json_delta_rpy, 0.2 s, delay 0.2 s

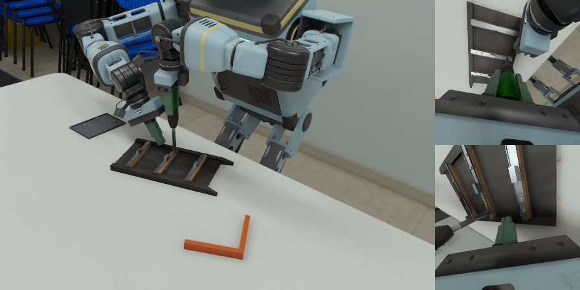R 408 -42 790, -16 51 -84, 28 -80 -54, 0. L 423 16 925, -10 -1 -100, -93 -36 10, 31. Base. Camera 1242 784 1461, -70 -51 -50, -63 77 8

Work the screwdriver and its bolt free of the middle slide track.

{"left": {"position": {"x": 0.7, "y": -0.3, "z": 0.1}, "grip": 0.19}}
